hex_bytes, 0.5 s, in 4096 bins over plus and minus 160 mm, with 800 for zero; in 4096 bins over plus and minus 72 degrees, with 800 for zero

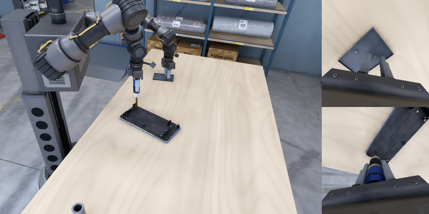R -92 643 1053, 0 100 0, 26 0 -97, 35. L 93 787 1466, 1 100 0, 52 0 -85, 26. Base. Camera 1575, 3 59 81, 100 -6 0

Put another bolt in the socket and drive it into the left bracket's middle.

800800800800800800C4A78B80B7E98007FF7F9C35800800800
